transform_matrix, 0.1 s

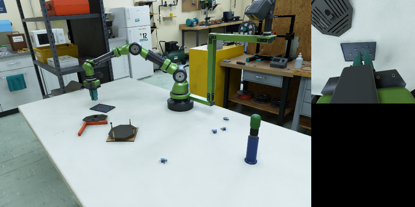R 422 -366 86, 0 0 -100, 49 -87 0, 11. Camera 946 965 590, -56 -73 -38, -77 63 -6
matrix: 0.873 0.488 0.001 0.422 0.488 -0.873 0.000 -0.366 0.001 0.000 -1.000 0.086; gripper: 0.011

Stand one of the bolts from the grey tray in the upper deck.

matrix: 0.728 0.685 0.001 0.420 0.685 -0.728 0.000 -0.378 0.001 0.000 -1.000 0.071
